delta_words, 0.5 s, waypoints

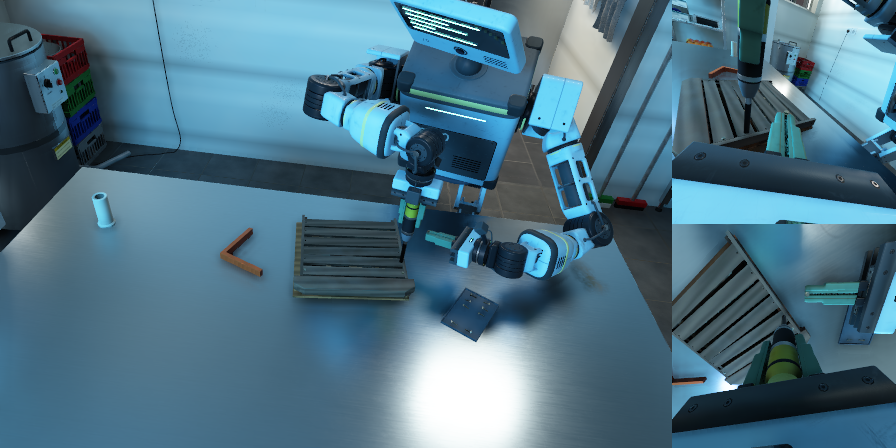R 240 753 972, 0 100 0, 94 0 -35, 32. L 310 823 996, -83 15 54, 54 0 84, 2. Base. Camera 937, 5 63 78, 100 -7 0

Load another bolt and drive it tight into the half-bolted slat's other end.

R right 6 up 67 away 1 ccw 1 close 18 L right 0 open 1 B500500500
